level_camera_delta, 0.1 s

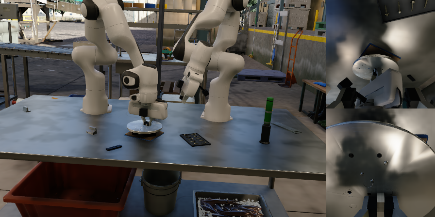R -57 489 1493, 0 100 -2, 89 -1 -45, 8. L 109 362 1496, -34 94 -3, 10 0 -99, 58. Camera 1309, 1 27 96, 100 -4 0

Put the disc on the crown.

R496501500499502501493
